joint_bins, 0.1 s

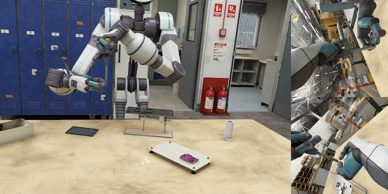R joints 39 28 2 84 104 -70 26, 740 -250 289, -16 99 -2, 98 16 -14, 0, tips 24 43 133, 27 74 135, 9 54 92. L joints 71 -1 -54 98 -6 -74 -24, 796 -220 435, 85 33 -41, -40 91 -9, 0, tips 84 -118 98, 31 -51 98, 8 -46 76. Torso joints 518. Base. Camera 1966 -312 532, -95 20 -24, 19 98 6

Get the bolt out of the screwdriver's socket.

128 128 128 128 128 128 128 2 128 128 128 128 128 128 128 128 128 128 128 128 128 128 128 128 0 128 128 128 128 128 128 128 128 128 128 128 128 128
